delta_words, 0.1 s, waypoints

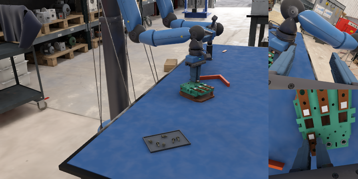R 275 494 1261, 0 100 0, -82 0 -57, 16. L 303 325 1422, -71 2 -70, -69 -22 69, 76. Base. Camera 559, -2 39 92, 100 6 0

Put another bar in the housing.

R down 4 near 2 close 16 L right 1 tipaway 0 B500500501
